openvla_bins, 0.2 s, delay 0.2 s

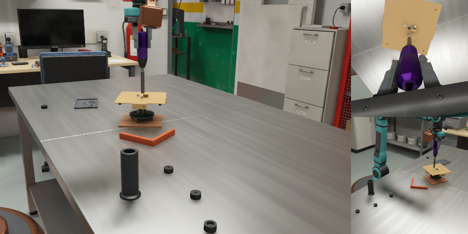R -114 -248 1189, -2 96 29, 91 -10 39, 34. Base. Camera 398, 2 -96 -29

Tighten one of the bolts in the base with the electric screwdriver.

127 129 132 128 128 128 55 128 128 128
